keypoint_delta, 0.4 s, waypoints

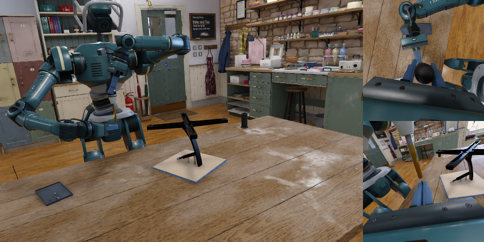R -307 300 1028, 57 21 80, 81 0 -58, 2. L -306 144 1034, -38 90 -20, -49 -1 87, 34. Base. Camera 515, -2 27 96, 100 6 0

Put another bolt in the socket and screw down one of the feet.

R500500500504501498497501503 L500508497517501471484501531 B500500500
